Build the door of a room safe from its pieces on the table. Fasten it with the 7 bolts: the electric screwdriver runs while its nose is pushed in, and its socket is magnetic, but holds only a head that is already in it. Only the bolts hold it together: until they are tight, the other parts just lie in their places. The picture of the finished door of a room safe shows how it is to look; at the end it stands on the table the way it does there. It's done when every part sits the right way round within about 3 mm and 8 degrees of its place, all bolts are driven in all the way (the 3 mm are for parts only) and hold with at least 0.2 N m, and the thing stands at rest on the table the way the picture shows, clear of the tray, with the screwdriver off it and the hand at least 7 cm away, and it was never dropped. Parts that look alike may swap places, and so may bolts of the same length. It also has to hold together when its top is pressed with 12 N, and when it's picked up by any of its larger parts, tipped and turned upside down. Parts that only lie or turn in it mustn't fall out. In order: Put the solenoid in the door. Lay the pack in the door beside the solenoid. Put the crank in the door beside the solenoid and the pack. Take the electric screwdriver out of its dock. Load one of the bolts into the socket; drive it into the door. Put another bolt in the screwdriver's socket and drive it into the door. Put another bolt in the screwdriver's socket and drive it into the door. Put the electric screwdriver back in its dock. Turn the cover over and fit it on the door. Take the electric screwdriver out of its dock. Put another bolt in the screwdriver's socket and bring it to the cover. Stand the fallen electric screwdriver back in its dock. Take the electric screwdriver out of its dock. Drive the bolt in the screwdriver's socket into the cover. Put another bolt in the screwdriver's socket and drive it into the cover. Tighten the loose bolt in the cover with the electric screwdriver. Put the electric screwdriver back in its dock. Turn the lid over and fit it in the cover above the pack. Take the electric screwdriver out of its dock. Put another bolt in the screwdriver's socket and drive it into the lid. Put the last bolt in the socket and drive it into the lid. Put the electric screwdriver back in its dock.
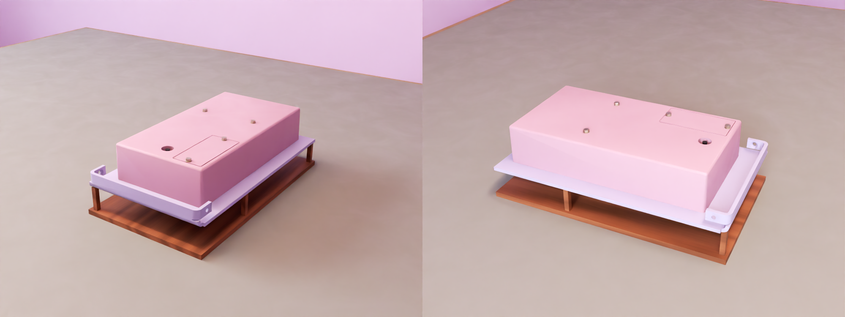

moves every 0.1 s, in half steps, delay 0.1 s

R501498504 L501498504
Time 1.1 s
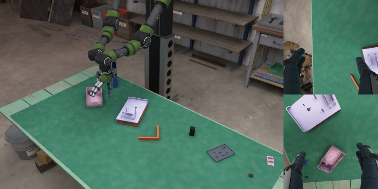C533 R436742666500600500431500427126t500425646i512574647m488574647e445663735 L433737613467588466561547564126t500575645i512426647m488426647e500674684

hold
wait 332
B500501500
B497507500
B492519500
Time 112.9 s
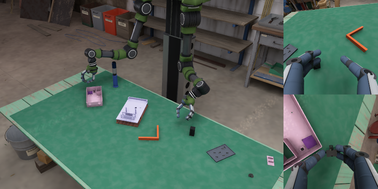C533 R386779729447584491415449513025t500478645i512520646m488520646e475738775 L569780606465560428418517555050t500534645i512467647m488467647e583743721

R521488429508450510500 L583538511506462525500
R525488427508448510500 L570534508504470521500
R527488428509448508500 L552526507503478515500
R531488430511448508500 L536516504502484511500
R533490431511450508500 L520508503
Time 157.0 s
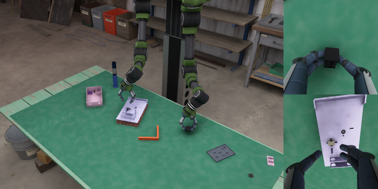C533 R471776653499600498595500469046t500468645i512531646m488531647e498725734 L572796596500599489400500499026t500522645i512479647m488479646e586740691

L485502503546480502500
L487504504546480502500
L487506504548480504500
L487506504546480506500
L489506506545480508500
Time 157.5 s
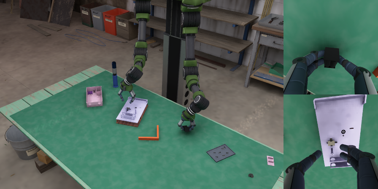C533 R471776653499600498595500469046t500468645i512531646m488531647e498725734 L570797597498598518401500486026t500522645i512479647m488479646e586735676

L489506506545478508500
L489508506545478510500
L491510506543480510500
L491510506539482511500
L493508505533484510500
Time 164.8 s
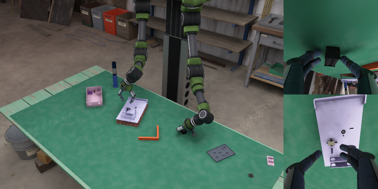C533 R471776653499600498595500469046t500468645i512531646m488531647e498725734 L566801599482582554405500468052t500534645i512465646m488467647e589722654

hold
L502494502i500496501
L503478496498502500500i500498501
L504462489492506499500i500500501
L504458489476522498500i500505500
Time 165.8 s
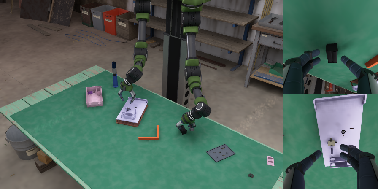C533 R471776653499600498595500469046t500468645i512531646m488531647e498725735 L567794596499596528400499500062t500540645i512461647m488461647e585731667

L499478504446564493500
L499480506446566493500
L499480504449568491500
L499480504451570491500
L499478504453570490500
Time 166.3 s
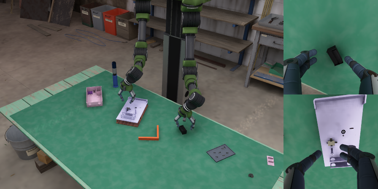C533 R471776653499600498595500469046t500468645i512531646m488531647e498725734 L568790596508599493408510538071t500545645i512457647m488457647e583737681

L501478506455570490500
L501480506457572490500
L501480506457572488500
L501482504459574489500
L501480504462574487500
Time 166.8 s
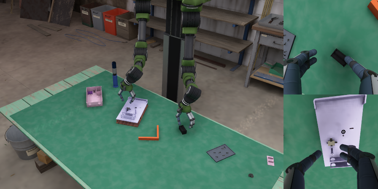C533 R471776653499600498595500469046t500468645i512531646m488531647e498725734 L568786595503592461436532570071t500545645i512457647m488456647e583741692

L501482504464576485500
L501482506464576485500
L501480506466578484500
L501480506468578484500
L501480504471578483500
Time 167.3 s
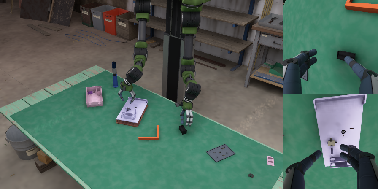C533 R471776653499600498595500469046t500468645i512531646m488531647e498725734 L567783595485580442480555581071t500545645i512457647m488456647e584742699

L499482504473578481500
L499480504473578481500
L497480504475580479500
L497480504478580478500
L497478504480580476500
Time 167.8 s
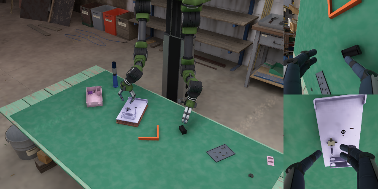C533 R471776653499600498595500469046t500468645i512531646m488531647e498725734 L567779596461572443534569565071t500545645i512457647m488456647e584743701

L497478504480578474500
L497478506482578474500
L495480507485578473500
L493482507487578471500
L488484508488578467500
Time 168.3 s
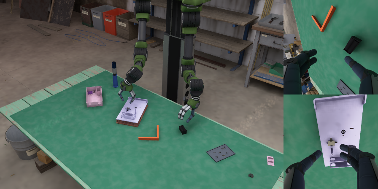C533 R471776653499600498595500469046t500468645i512531646m488531647e498725734 L566775596448574458568566532071t500545645i512457647m488456647e584742698

L486488508489578468500
L486496508490578466500
L486504508492578464500
L491510506494576462500
L491512505495576460500
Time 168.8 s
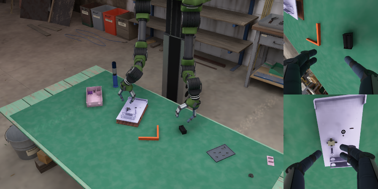C533 R471776653499600498595500469046t500468645i512531646m488531647e498725734 L563775598449584481586549486071t500545645i512457647m488456647e583741694

L491514505497574459500
L491516505497574457500
L491516505500572455500
L491516503500570453500
L491516503502570452500
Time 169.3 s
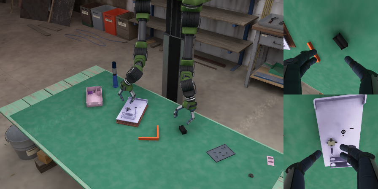C533 R471776653499600498595500469046t500468645i512531646m488531647e498725734 L562779599470595501578525443071t500545645i512457647m488456647e580741691

L494516501503568450500
L493518503505566450500
L493516503505560450500
L493514505506552454500
L493510503505544460500
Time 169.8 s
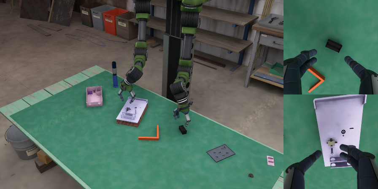C533 R471776653499600498595500469046t500468645i512531646m488531647e498725734 L562783599509599510547504412071t500545645i512457647m488456647e576740690

L493506503503532470500
L495504503502522480500
L496502501502512490500
hold
L500500502500502498500
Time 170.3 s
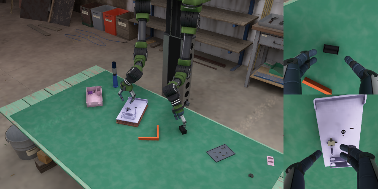C533 R471776653499600498595500469046t500468645i512531646m488531647e498725734 L561784599524597509533501406071t500545645i512457647m488456647e574740690

hold
hold
hold
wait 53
L502502502
L504512503500502500500
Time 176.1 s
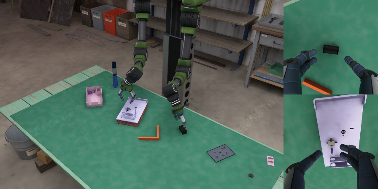C533 R471776653499600498595500469046t500468645i512531646m488531647e498725734 L561784599525596509533500406071t500545645i512457647m488456647e574740690

L505528505500504502500
L509542506500506502500
L511552506500506502500
L513558508500508502500
L513556508
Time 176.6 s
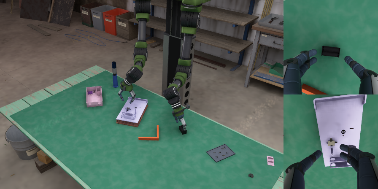C533 R471776653499600498595500469046t500468645i512531646m488531647e498725734 L563793599524597509529501404071t500545645i512457647m488456647e576740692

L513552508
L511540506498504500500
L509530506498502500500
L505518505
hold
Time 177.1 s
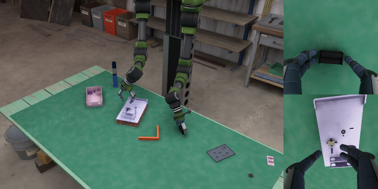C533 R471776653499600498595500469046t500468645i512531646m488531647e498725734 L565800600525597508527501404071t500545645i512457647m488456647e577741694

hold
hold
Lt500495500i500505500m500505500
hold
Lt500495500i500505500m500505500
Lt500495500i500505500m500505500
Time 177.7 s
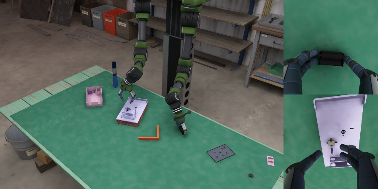C533 R471776653499600498595500469046t500468645i512531646m488531647e498725734 L565801600524597507527500404063t500541645i512460647m488460647e577741694

Lt500495500i500505500m500505500
Lt500495500i500505500m500505500
Lt500501500i500505500m500505500
Lt500498500i500502500m500502500
Lt500494499i500504499m500503499
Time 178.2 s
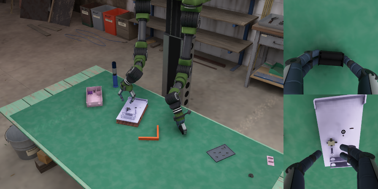C533 R471776653499600498595500469046t500468645i512531646m488531647e498725734 L565801600524597507527500404055t500537645i512465647m488465647e577741694

Lt500490499i500504499m500504499
Lt500491499
Li500506499m500506499
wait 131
R495498505498502500500 Lt500488498i500510499m500509499
R484496509492510499500 Lt500480495i500516497m500515497
R469494517486518498500 L500488502t500476493i500519496m500519496
R453490522481530495500 L500468502
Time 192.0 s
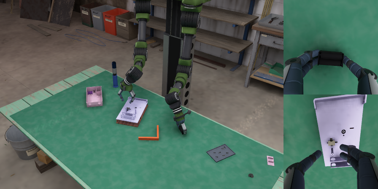C533 R470776653500600496594499467046t500468645i512531646m488531647e497726736 L565801600524597507527500404052t500534645i512465647m488465647e577741694

R443488526477538494500 L492442509500502500500i500520496m500520496
R438486528475542493500 L473422526500508500500
R436486529475544493500 L448416544500514500500
R434486529475544493500 L420428563500518500500
R434486529475546493500 L401444576500520500500
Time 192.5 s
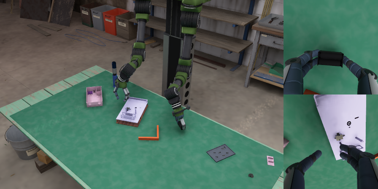C533 R459773657501598481583489445046t500468645i512531646m488531647e493729742 L560789604525597506523500403052t500534645i512465647m488465647e577742698

R432488529475546493500 L391462586500520498500
R432490529477546494500 L388472592500520498500
R432490529476546496500 L388478594502522498500
R432490527476548496500 L388482594502522500500
R436488529476548496500 L388484594502522500500
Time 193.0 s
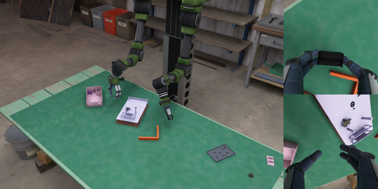C533 R446771662496594465562475425046t500468645i512531646m488531647e488732748 L539783620527596502509500400052t500534645i512465647m488465647e576743704

R436488529477548494500 L388488594502520500500
R438486530479548494500 L386490593502520500500
R436486529479548494500 L384488591502520500500
R438488530478548496500 L385486589500520500500
R440490530478548496500 L387486588500520502500
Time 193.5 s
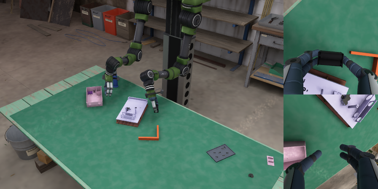C533 R431769667485587453531459414046t500468645i512531646m488531647e485733753 L515780639527596498494500400052t500534645i512465647m488465647e571742706

R444490531480548497500 L389486590500520500500
R443488533481548495500 L388486592502522500500
R445488533481548495500 L388488594502522500500
R443488537481550495500 L388492594502522500500
R444490541481550495500 L388498592502520500500
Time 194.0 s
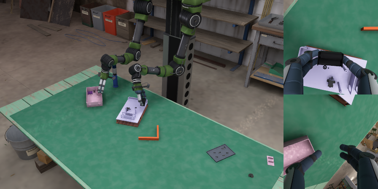C533 R421767672473582449504448415046t500468645i512531646m488531647e482734756 L495778655527596495481500402052t500534645i512465647m488465647e561740706

R447490545483550495500 L398508583502518500500
R449492548483550495500 L417528567502516502500
R453492548483550495500 L443542547500512502500
R454494551483550495500 L469548525500508502500
R458492553483548495500 L488540512
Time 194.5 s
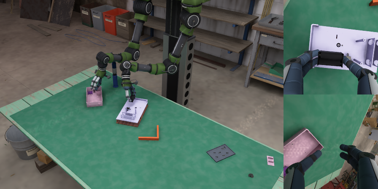C533 R410766681459577451474439425046t500468645i512531646m488531647e480735761 L477782668527596492470500405052t500534645i512465647m488465647e552738708

R462492554483548495500
R464494556485550493500
R463494558485550493500
R465496559485550493500 L502500500
R467496561485550493500
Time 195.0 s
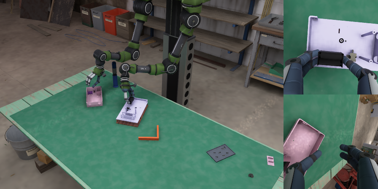C533 R401764693446574460447433448046t500468645i512531646m488531647e480737765 L476786669526596492469500405052t500534645i512465647m488465647e552738708

R469496560485550493500
R471496562485550491500
R475496563485550491500 Li500520495
R477496563485550491500
R479496563485550491500
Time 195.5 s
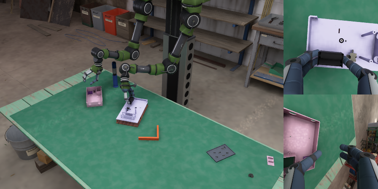C533 R394764705438574472430432476046t500468645i512531646m488531647e480738770 L476786669526596492469500405052t500534645i512465647m488465647e552738708

R481498564485550491500
R480498566485550491500
R482496566486550489500
R484496566486550489500
R486498569486550489500
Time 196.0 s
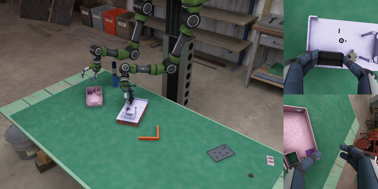C533 R390764717436575485423436505046t500468645i512531646m488531647e480739774 L476786669526596492469500405052t500534645i512465647m488465647e552738708

R490500569488550490500
R496502570486548489500
R500504569486548487500
R504504570486548487500
R506504568486550487500
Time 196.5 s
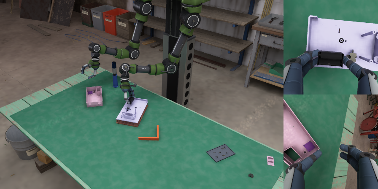C533 R389765732440580500426445539046t500468645i512531646m488531647e481740778 L476786669526596492469500405052t500534645i512465647m488465647e552738708

R512504569486550487500
R516504570486550487500
R520502569486548485500
R527504568486548485500
R531504568484548485500
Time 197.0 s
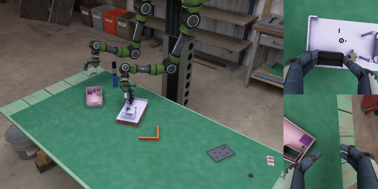C533 R391766745449585509438456564046t500468645i512531646m488531647e484741782 L476786669526596492469500405052t500534645i512465647m488465647e552738708

R535504565484548485500
R540504562485548483500
R542506558485548483500
R543510556485548483500
R545510555485546483500
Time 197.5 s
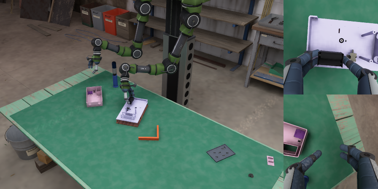C533 R398767757463592514458470585046t500468645i512531646m488531647e490742787 L476786669526596492469500405052t500534645i512465647m488465647e552738708

R547510555485546483500
R549510553483546483500 Lt500478494
R549510553483546481500
R549510553483546481500
R551510556483546481500
